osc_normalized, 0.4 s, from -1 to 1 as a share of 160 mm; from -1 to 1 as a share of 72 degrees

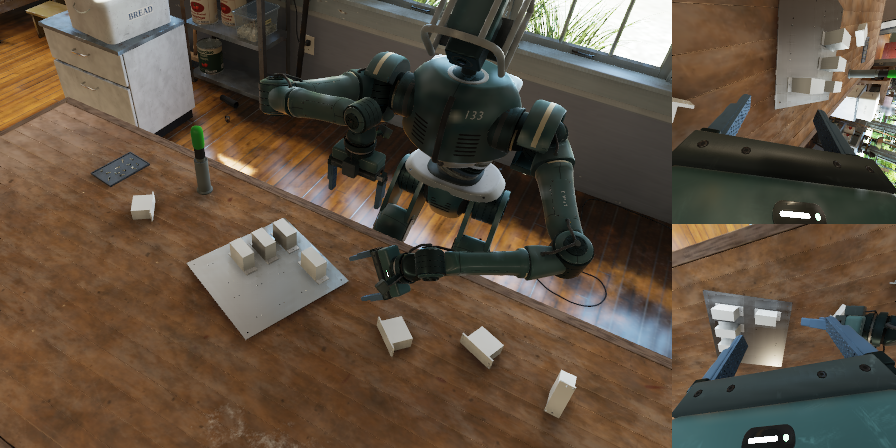R 406 -97 273, 0 0 -100, 0 100 0, 110. L 481 -22 96, 0 -74 -68, -41 -62 67, 88. Base. Camera 1294 326 1091, -65 -34 -68, -51 86 5

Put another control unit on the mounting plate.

[0.000, 0.000, 0.000, 0.000, 0.000, 0.000, -1.00, 0.005, 0.228, -0.009, 0.003, 0.259, 0.391, -0.61, 0.000, 0.000, 0.000]
